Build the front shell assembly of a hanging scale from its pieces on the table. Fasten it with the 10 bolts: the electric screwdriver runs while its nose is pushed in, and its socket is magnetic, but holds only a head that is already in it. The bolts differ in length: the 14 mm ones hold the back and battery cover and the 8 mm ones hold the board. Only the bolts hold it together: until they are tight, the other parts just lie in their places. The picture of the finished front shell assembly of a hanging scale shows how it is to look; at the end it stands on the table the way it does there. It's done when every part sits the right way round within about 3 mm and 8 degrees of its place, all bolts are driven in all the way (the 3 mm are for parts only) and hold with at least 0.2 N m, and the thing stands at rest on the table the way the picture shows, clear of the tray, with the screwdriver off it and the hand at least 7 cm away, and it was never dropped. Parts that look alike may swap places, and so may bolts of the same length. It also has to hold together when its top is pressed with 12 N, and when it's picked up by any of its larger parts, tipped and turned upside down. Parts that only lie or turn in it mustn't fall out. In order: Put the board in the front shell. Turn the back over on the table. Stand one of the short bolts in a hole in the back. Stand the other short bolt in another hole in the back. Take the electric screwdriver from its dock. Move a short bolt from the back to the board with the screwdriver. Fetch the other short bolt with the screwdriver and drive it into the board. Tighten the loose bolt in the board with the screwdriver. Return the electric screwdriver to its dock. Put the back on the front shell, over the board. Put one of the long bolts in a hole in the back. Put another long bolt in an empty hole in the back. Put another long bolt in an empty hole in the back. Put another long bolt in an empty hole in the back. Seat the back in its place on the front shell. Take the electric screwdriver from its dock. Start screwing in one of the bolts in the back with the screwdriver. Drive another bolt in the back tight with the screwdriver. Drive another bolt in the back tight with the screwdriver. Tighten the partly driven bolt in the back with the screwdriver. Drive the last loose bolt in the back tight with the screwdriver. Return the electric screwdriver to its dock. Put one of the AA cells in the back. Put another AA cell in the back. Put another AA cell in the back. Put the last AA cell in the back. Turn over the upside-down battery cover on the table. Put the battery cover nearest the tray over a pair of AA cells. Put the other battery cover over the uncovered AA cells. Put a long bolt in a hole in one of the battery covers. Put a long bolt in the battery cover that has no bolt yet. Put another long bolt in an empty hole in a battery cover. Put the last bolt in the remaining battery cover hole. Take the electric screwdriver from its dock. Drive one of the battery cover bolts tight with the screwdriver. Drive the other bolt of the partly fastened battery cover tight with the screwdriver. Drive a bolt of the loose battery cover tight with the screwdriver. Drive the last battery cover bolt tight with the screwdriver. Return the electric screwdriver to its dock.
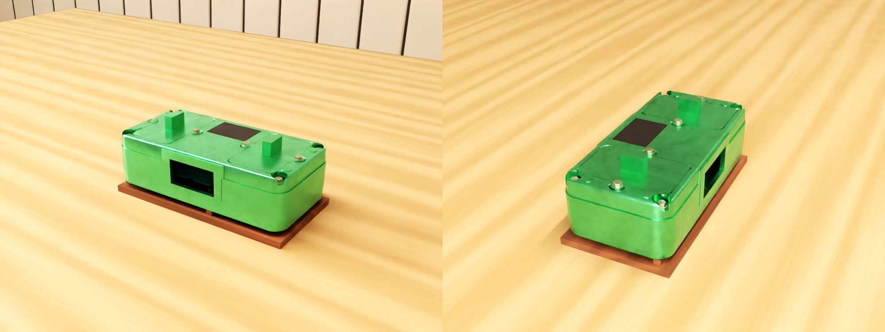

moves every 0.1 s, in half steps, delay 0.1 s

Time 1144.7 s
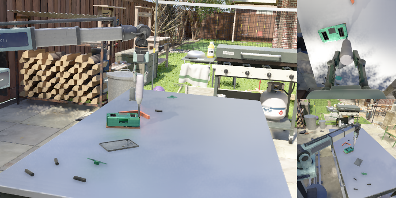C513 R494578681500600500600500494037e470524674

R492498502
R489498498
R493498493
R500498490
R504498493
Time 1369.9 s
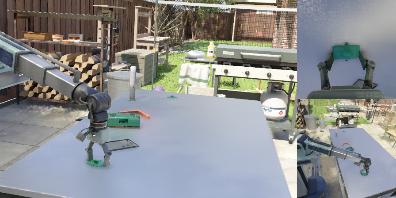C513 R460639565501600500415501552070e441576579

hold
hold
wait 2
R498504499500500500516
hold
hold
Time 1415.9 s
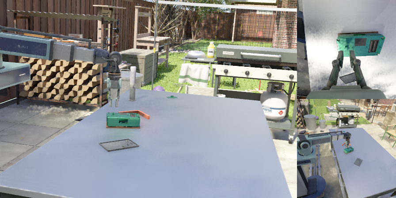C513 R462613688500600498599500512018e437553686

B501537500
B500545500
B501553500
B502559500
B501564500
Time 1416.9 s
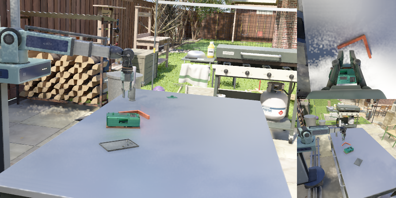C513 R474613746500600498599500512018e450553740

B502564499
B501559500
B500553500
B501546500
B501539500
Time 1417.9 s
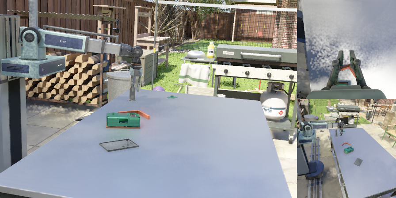C513 R484613788500600498599500511018e460553786

hold
hold
hold
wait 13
R503500502500498500500
R510502507500494500504
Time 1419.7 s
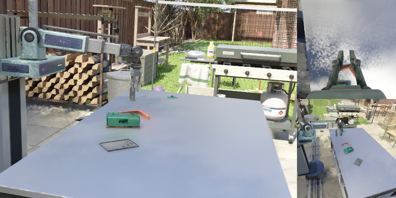C513 R484613788500600498599500511018e460553786

R522502517500486500500
R536504529500476500500
R551506542500464500500
R567508555502456501500
R579512568502446501500
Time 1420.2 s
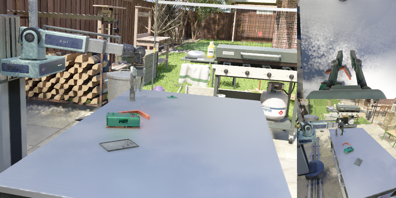C513 R489613792500600498597500523022e465554790

R589514579502440501500
R590514585502436501500
R589514589503436499500
R587512593503436499500
R587514597503436499500
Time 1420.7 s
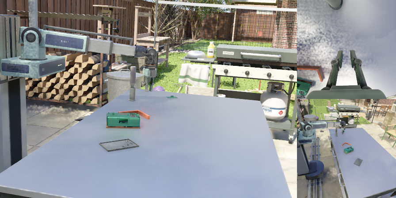C513 R507616809500600499579500561022e483557804

R584514598500436500500
R580514600500436500500
R576514602501438498500
R574514605503438499500
R573516607503438499500
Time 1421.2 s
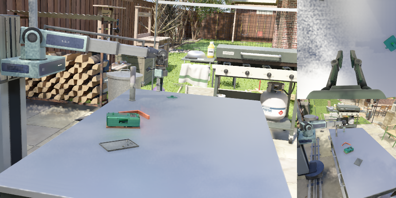C513 R524619829501600499543500590022e500559822

R569514609502438501500
R566514610502440501500
R561512609502442501500
R554512599501448498500
R546510586501454498500
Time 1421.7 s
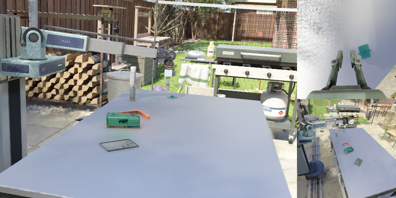C513 R538622852501600500500500600022e515562843

R533508568501464498500
R526506554500472500500
R519506539500480500500
R514504529500486500500
R509502518
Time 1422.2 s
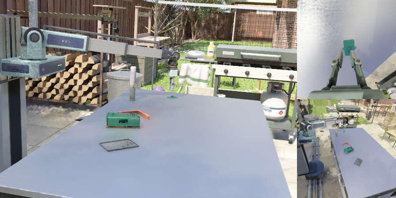C513 R545624867501600501473500596022e523564856

R504500512503494499500
R503500507
hold
hold
hold
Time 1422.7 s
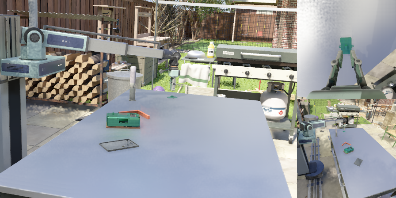C513 R546624870502600502469499595022e524564858

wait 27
R500506500
R500514500
R500526500
R500540500497498501500
R501548498
R503546499
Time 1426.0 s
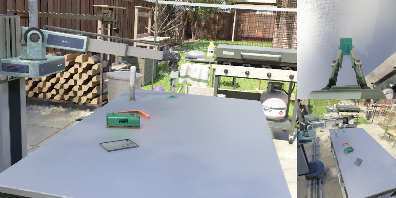C513 R546628870502600501469499595022e524567858

R503536499
R500526500
R500522500
R500516500
R500510500
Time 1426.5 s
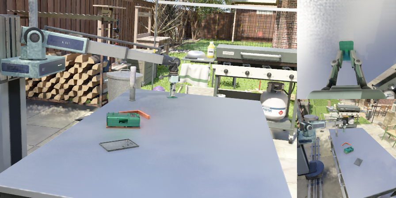C513 R547635870501600501468500595022e524574859

hold
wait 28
R500500500500500500478
hold
hold
hold
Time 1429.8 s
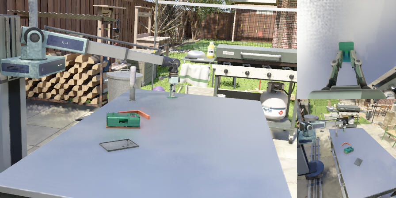C513 R547636870501600501468500595018e524575859

hold
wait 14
R500496500
R500488500
R499476497
R499464494500502500500
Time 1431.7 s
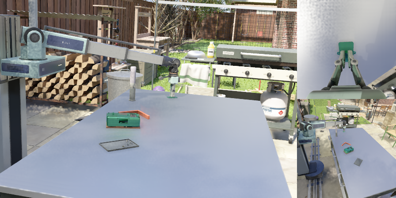C513 R547636870501600501468500595007e524575859

R493458481500506500500
R485460461500512500500
R476464436500518500500
R468470408500526500500
R461474389500530500500
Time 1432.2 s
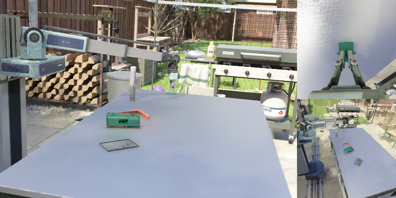C513 R545628864501600500474500596007e522568854

R456478379500534500500
R454482372500536500500
R456482369500538500500
R457484367498538499500
R457484367497538501500
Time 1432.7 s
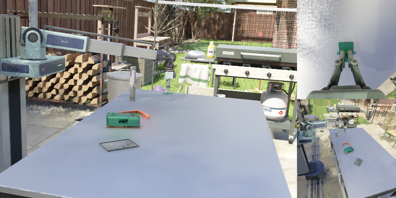C513 R536624839502600501498499600007e513564831

R454486368497538501500
R454486368499538502500
R453486367500538500500
R451484368500538500500
R451484368500538500500
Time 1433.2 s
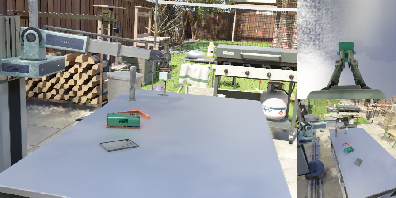C513 R527620811501600500525500597007e503561806

R453486369497538501500
R454488368497536501500
R454488368497536501500
R454488368500538500500
R454488368500538500500
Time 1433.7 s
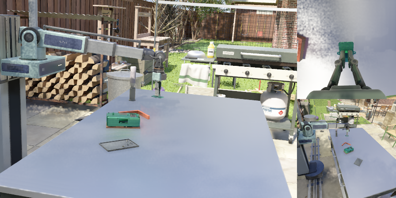C513 R518618783501600499550500586007e493558782

R454488368500538500500
R454490368497538501500
R454490368497538501500
R453490367497538501500
R453488367499538502500
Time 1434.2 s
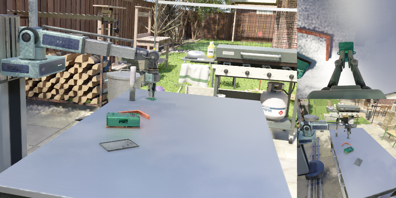C513 R509615755501600499572500569007e484556757

R453488367499538502500
R453488367500538500500
R454490368498536499500
R454494368497536501500
R454496368499538502500
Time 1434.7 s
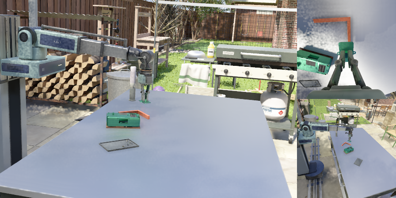C513 R499613727501600499588500547007e475554733

R456500369499538502500
R457500374499536502500
R461504387497532501500
R466508404497526501500
R474516427500520500500
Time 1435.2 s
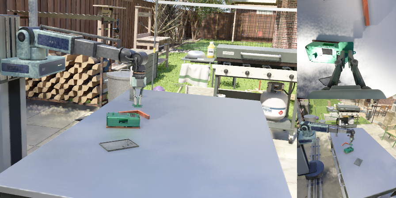C513 R490613700500600499598501522007e469553710

R484524453500514500500
R491528474
R497528491
R499522497
R500514500
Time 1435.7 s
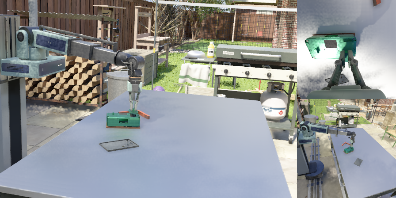C513 R487617689499600499599501512007e466557701

R500508500
hold
hold
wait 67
R500502500
R499508502500502500500
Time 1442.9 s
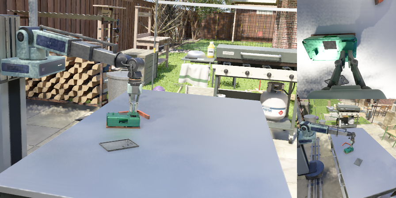C513 R487619689499600499599501512007e466559701

R499512502501502498500
R499514502
R500514500
R500512500
hold
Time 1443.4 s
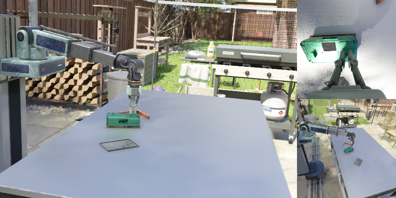C513 R487622690500600499599500512007e465561701

R502504501
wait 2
R501504503
hold
R499504502
hold
R497500501
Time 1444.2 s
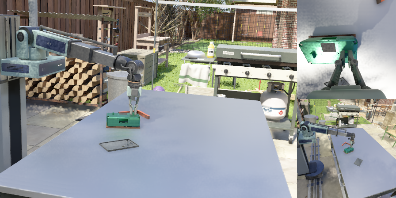C513 R487623690500600499599500512007e465562702

R498500499
hold
R499500497
R501500498
hold
R502500501
R500502500
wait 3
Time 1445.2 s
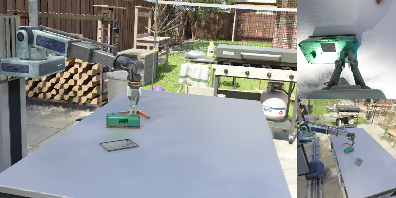C513 R487623690500600499599500512007e465562701

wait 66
R500502500500500500514
R500502500500500500511
hold
hold
hold
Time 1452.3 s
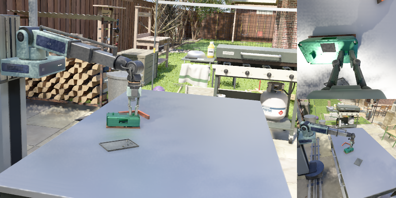C513 R487623690500600499599500512018e465562701

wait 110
R500496500
R500488500
R500478500
R498466499
R499460494500494500500
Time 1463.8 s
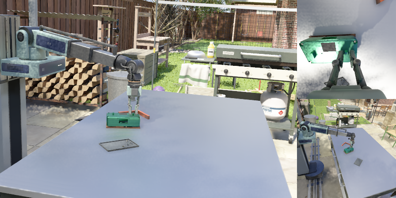C513 R487621690500600499599500512018e465561701

R497464486500486500500
R498474474500474500494
R497486462500462500500
R497494447500448500500
R496502437500436500500
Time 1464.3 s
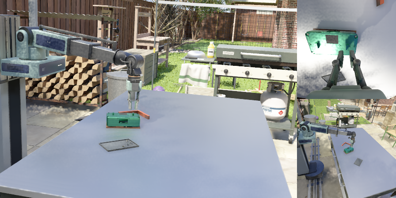C513 R486615686501600499597500524011e465555698

R496506427500426500500
R495512422500422500500
R494514419500420500500
R494516419500418500500
R494516419500418500500
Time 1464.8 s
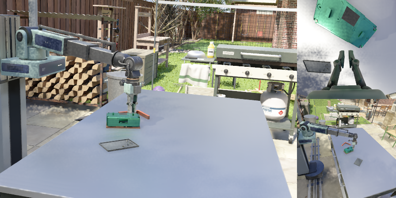C513 R485616671501600499573500569012e465557685

R494516419500418500500
R494516419500418500500
R494518419500418500500
R494518419500418500500
R494518419500418500500
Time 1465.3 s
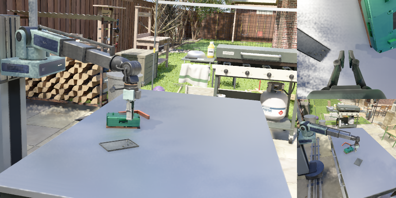C513 R484620654502600499522500598012e465560670

R494518419500418500500
R494518419500418500500
R494520419500418500500
R493520421500418500500
R493520421498420499500
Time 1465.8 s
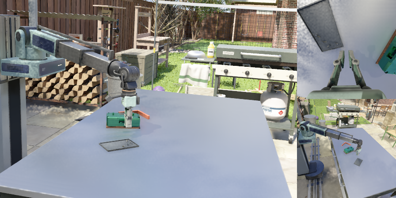C513 R483623637502600500463501593012e465563653

R494518423498422499500
R495516429500426500500
R496512437500436500500
R497510447500446500500
R496508459500460500500
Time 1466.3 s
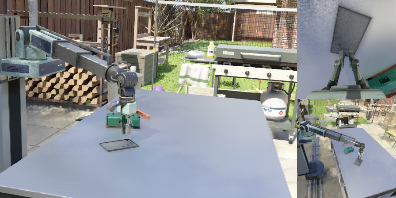C513 R482627622502600500420502560012e465567639

R499508470499470502500
R499506480499478502500
R500504486500484500500
R498502492500490500500
R499502494
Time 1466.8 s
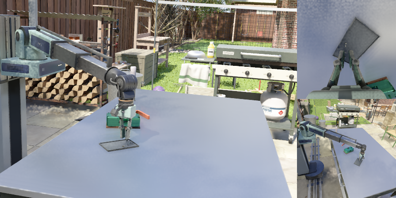C513 R482629615501600500408501540012e465568633

hold
hold
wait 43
R498502496500500500497
R495504489
R492510480498504499500
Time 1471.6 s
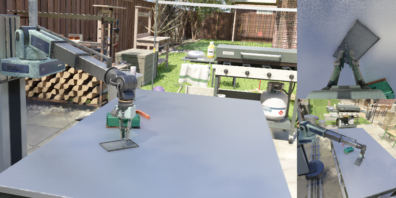C513 R482629614501600500408501538012e465568632

R490516472498506499500
R490522472
R493526478500504500500
R497526491
R499526497
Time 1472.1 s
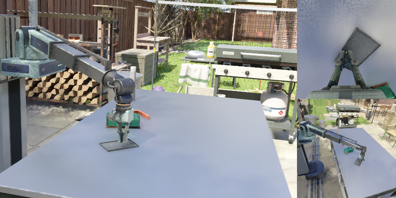C513 R480632609502600499409502541008e463571628

R499520502500502500500
R497512501500508500500
R496504502500512500500
R495500504500518500500
R494500506500520500500
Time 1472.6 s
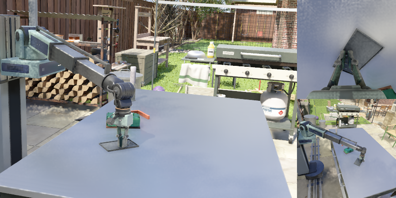C513 R479636609502600499410502544008e463575627

R492500504500522500500
R492500504500522500500
R492500504500522500500
R492500504500522500500
R492500504500520500500
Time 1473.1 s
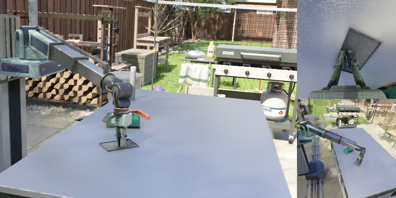C513 R478636610502600499418502557008e462575628

R492500504500518500500
R495500504500516500500
R496500502500512500500
R499500502500508500500
R499500502
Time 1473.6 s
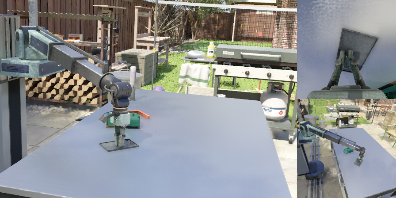C513 R477636611502600499426502568008e460575629

hold
hold
hold
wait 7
R500496500
R500490500
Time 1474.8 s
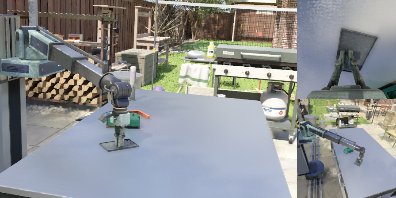C513 R476636611502600499427502569008e460575630

R501482503
R504476505
R509474508500500500504
R515478513
R516484516
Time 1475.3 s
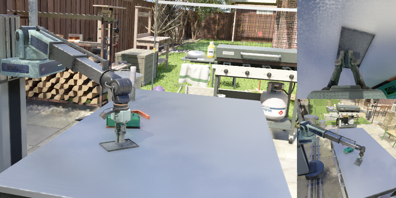C513 R477632612502600499427502569012e460571630

R516490516
R512494511
R509496508
hold
R503498502
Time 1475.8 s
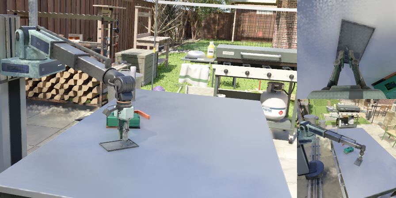C513 R480630615502600499427502569012e463569633

hold
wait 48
R498502499500498500500
R495502497500494500500
R493506493500486500500
R491508489500478500500
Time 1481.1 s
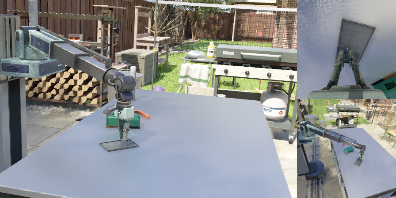C513 R480630615502600499427502568012e463569633

R490510486500472500500
R488512485500470500500
R489512488500474500500
R491514492500480500500
R494516494500486500500
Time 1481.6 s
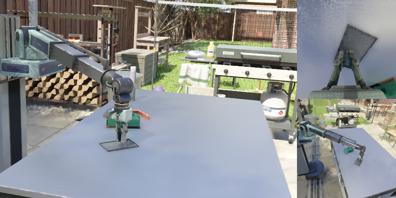C513 R478632612502600499416502554012e461571630

R498518496
R498520499
R500520500
R500516500
R500512500
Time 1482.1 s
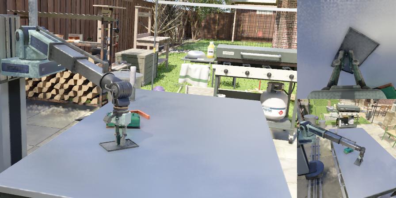C513 R477636611502600499412502548012e461575630

hold
hold
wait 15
R500502500500500500488
hold
hold
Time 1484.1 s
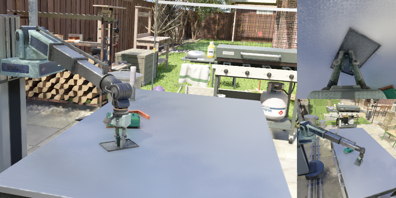C513 R477637611502600499412502548011e461576630

hold
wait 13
R501498498
R500496500
R497496501
R494498506
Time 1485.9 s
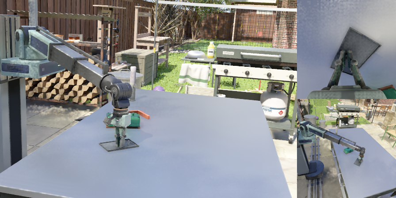C513 R477637611502600499412502548006e461576630

hold
R498504503500500500514
R500504500500500500505
hold
hold
